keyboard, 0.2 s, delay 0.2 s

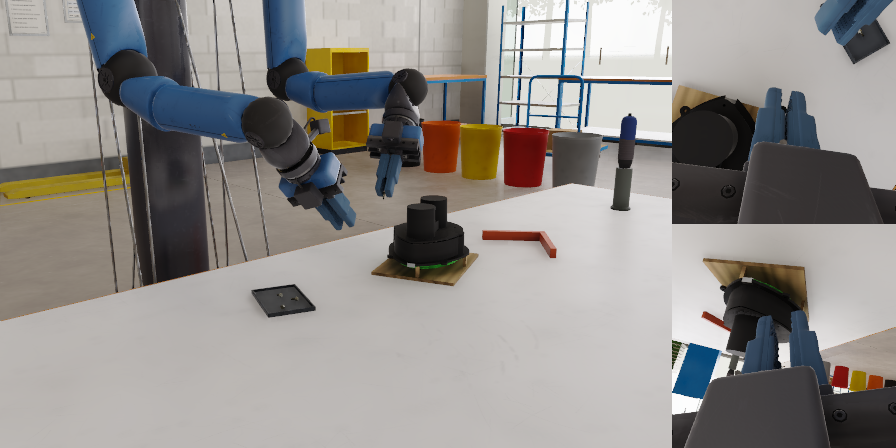R 9 262 1041, 50 76 42, -85 33 42, 14. L 84 228 1123, -24 75 -62, -95 -5 32, 6. Base. Camera 389, 0 25 97, 100 1 0

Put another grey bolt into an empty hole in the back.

R> a6 f5 s6 k9 q13 l4 x4 L> d5 f5 w9 i2 q14 x6
